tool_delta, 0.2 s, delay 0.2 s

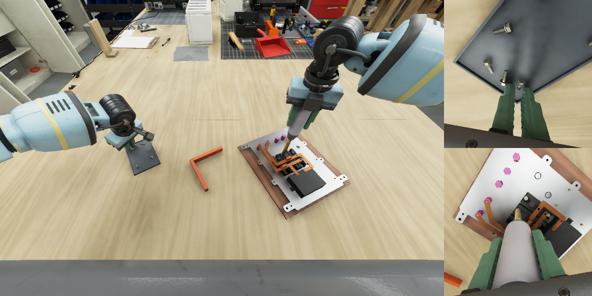R 219 333 351, 0 100 0, 96 0 -26, 36. L -353 497 395, -31 94 15, -45 0 -89, 10. Base. Head 0 52. Camera 519, 0 79 61, 100 0 0

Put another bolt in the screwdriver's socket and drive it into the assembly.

R500500499500500500484 L502501505500500500501 B500500500
